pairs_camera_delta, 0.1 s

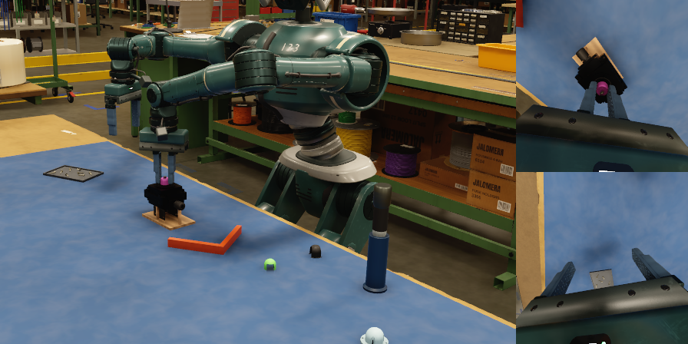R -363 -124 1852, -2 95 30, -37 27 -89, 104. L -228 15 1663, -2 95 30, -99 -6 13, 21. Base. Camera 1377, 2 -95 -30

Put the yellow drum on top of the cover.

R: position x=+0 y=+0 z=+0 | L: position x=-1 y=+0 z=+0 grip=+15 | base forward=+0 left=+0 turn_left=+0.0
